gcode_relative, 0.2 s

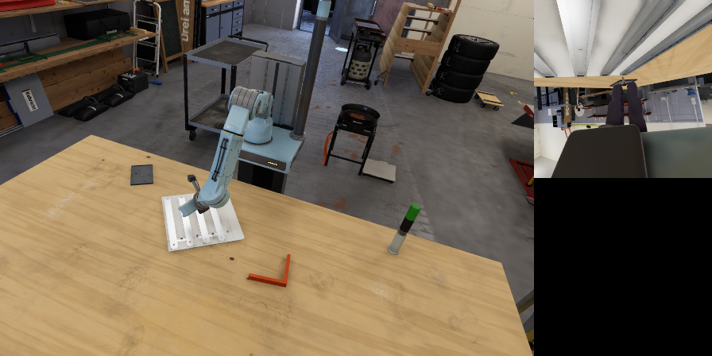R 578 -75 834, -21 -66 -73, 95 -30 0, 6. Base. Camera 1409 420 1691, -79 -19 -58, -32 94 12

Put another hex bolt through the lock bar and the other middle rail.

G91 G1 X16.5 Y26.8 Z1.2 A-3.8 B1.1 C13.8 S0.0
